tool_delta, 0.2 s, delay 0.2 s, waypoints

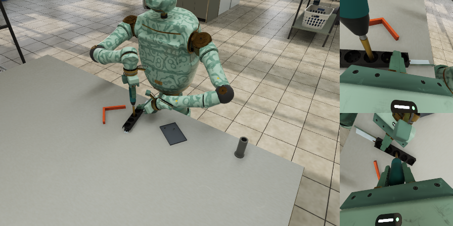R -173 686 991, 0 100 0, 38 0 -92, 32. L -152 816 1048, -76 49 42, 49 0 87, 0. Base. Camera 866, 2 63 77, 100 -3 0

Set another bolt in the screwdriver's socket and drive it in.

R500500505500501500490 L498499500500500499500 B500500500
